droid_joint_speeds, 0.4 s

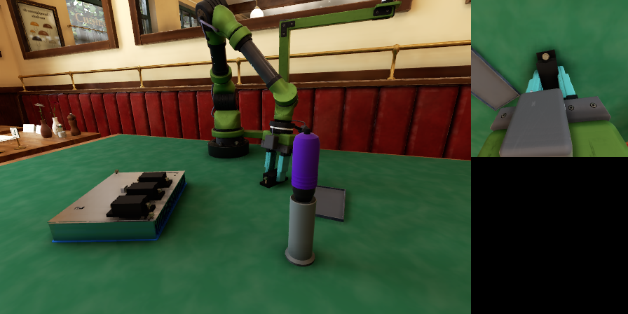R joints -11 34 51 126 -69 53 115, 224 255 21, 16 -8 -98, -45 -90 0, 34. Camera 831 410 283, -86 -40 -31, -40 91 -4

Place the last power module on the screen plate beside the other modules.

[0.01, -0.01, 0.01, 0.00, 0.02, 0.01, -0.02, 1.00]
